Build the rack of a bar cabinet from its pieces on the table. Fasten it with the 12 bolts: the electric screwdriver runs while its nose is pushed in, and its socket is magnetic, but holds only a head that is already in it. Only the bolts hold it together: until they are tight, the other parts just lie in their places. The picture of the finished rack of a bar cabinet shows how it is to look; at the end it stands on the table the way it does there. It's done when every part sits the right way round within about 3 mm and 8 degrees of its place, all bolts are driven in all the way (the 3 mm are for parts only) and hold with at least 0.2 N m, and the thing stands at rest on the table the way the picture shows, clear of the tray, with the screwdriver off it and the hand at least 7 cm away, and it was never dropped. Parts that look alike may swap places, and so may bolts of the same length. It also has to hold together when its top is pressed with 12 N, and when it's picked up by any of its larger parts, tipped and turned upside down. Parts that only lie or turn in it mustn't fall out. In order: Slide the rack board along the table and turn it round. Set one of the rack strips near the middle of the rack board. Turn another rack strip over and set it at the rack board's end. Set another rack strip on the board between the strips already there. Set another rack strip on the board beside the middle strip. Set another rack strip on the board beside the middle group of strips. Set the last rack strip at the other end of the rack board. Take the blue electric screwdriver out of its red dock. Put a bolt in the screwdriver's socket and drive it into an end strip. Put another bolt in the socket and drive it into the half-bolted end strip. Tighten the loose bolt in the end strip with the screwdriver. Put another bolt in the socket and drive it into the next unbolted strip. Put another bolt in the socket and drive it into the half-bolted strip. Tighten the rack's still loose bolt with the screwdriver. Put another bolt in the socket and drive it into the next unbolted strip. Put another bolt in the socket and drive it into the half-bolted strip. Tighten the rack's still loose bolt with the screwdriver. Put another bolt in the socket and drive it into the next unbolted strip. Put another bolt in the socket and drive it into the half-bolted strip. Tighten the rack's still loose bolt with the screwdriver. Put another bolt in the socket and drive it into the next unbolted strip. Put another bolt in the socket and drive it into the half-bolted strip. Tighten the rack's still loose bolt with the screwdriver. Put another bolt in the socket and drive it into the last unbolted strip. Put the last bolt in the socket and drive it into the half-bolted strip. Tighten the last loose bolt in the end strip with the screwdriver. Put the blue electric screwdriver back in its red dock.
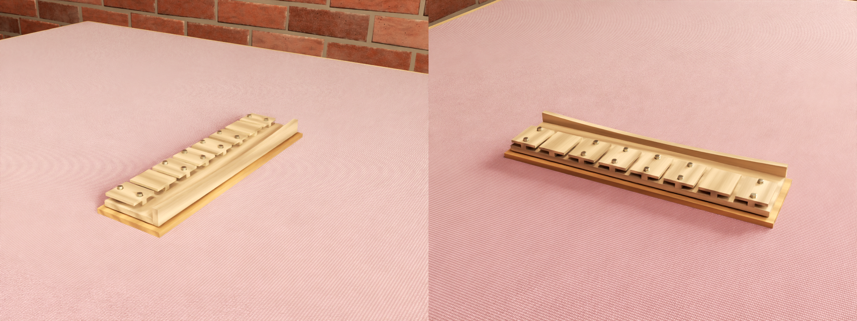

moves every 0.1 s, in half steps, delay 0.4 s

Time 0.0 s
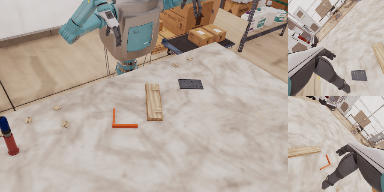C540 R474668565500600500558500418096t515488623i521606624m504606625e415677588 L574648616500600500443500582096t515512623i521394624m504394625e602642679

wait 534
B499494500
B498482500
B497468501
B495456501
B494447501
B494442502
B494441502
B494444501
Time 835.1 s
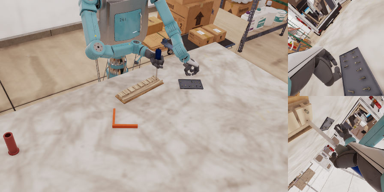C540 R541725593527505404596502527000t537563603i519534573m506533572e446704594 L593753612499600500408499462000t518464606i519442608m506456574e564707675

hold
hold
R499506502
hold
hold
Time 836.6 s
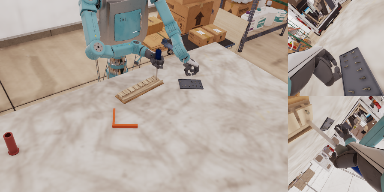C540 R541725593527505404596502527000t537563603i520534574m505533573e446704594 L593753612499600500408499462000t518464606i519442608m506456574e564707675

hold
hold
hold
hold
hold
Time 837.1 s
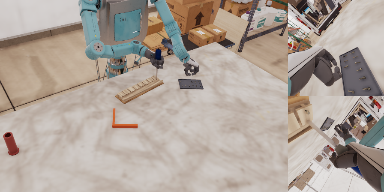C540 R541725593527505404596502527000t537563603i519534574m505533573e446704594 L593753612499600500408499462000t518464606i519442608m506456574e564707675

Rm500511484
hold
Ri503512481
hold
hold
hold
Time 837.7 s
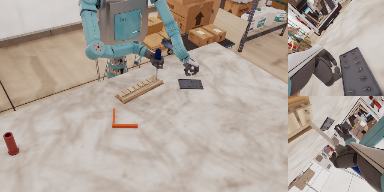C540 R541725593527505404596502527000t537563603i519534574m505533573e446704594 L593753612499600500408499462000t518464606i519442608m506456574e564707675

hold
L503500502
L509498505
L517496511
L521494516
L524492518e524498518
L526492519
R499504502 L522492514
R499502502 L515496510
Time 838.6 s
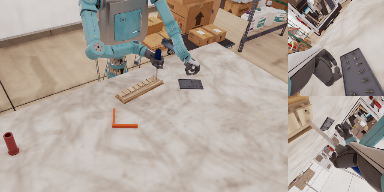C540 R541725593527505404596502527000t537563603i519534573m505533572e446704594 L595753613500600500408500461000t518464606i519442608m506456574e565707677

R502500501498500503500e508494498 L510498506
R505498503497500505500m501511484
R511498504496500511500
R518500505496500516500
R524502506496500520500
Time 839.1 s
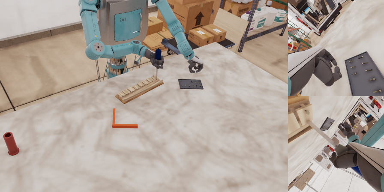C540 R541725593527505404596502527000t537563603i519534573m505533572e446704594 L601751617499600500408499462000t518464606i519442608m506456574e570707681

R529502509494500524500
R533504511492500527500
R534506512492500530500i502512482m500511484
R534508512492500530500
R535508510493500528500
